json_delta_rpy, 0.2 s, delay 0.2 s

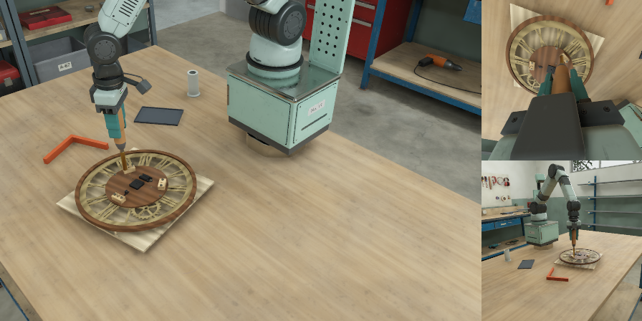R 455 -144 185, 0 -2 -100, -76 -65 1, 34. Camera 889 698 791, -57 -54 -62, -70 71 2

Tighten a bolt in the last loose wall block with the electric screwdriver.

{"arm": {"position": {"x": 0.3, "y": 0.2, "z": 9.0}, "grip": 0.00}}
